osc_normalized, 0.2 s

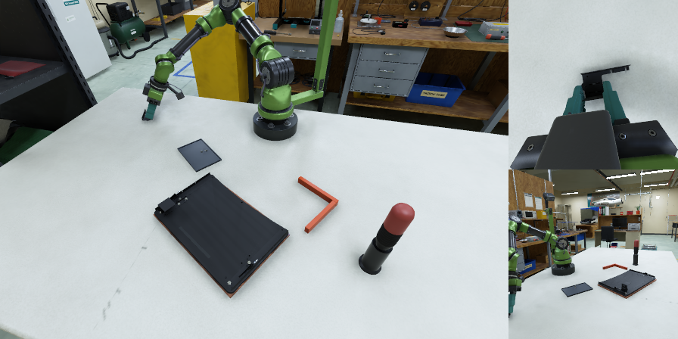R -321 -407 26, -17 -47 -87, -94 34 0, 31. Camera 678 -441 542, -65 33 -69, 47 88 -2

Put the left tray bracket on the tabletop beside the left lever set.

[0.000, 0.000, 0.088, 0.000, 0.000, 0.000, 0.46]
